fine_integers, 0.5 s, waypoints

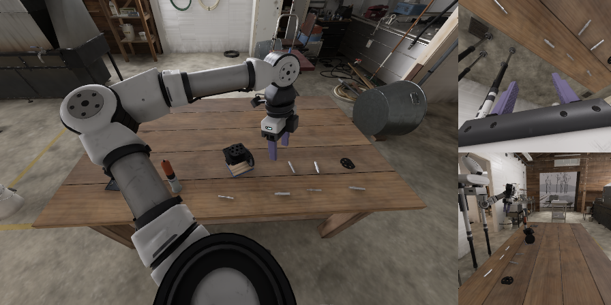R 580 -173 1110, -16 -18 -97, 75 -66 0, 65. Base. Camera 249 -4 1472, 67 -3 -75, -5 -100 0
57957,-17268,110964,27582,12391,-3389,6456,0,0,0

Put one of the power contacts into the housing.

59989,-25575,104218,21886,18115,-4468,4488,-1,-1,0
